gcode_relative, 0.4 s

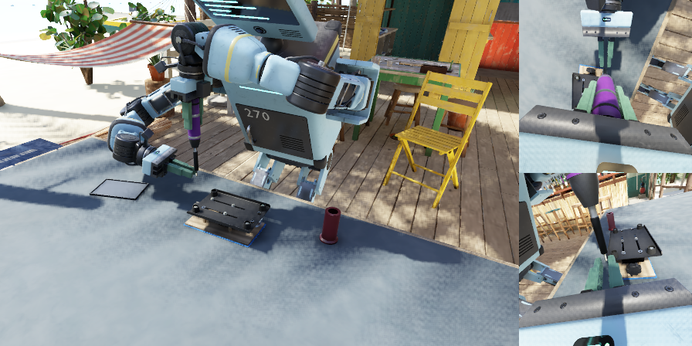R 434 -92 103, -20 96 -20, 98 21 0, 11. L 432 -73 255, 0 -4 -100, -100 0 0, 33. Base. Camera 1107 476 566, -78 -40 -47, -47 88 4

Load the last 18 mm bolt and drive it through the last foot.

T1 G91 G1 X0.0 Y-17.6 Z-14.2 A-7.0 B-0.8 C-1.5 S14.0
T2 G91 G1 X3.7 Y52.0 Z-4.2 A0.0 B-0.7 C0.0 S0.3
